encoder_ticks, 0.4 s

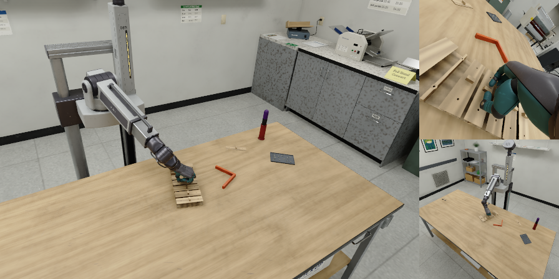R joints -14 71 95 37 -55 -72, 597 245 791, -2 -1 -100, 35 94 -1, 2, tips 18 33 104, 18 63 105, 6 36 86, -8 31 77, -18 32 70. Torso joints 675. Base. Camera 1597 -306 1815, -69 47 -55, 53 85 6
1883,2861,95,2466,1417,1233,2,18,33,104,18,63,105,6,36,86,-8,31,77,-18,32,70,675,0,0,2048

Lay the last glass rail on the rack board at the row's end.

1884,2872,91,2461,1408,1241,1,18,32,104,18,63,105,6,36,87,-8,31,77,-18,33,71,675,0,0,2048
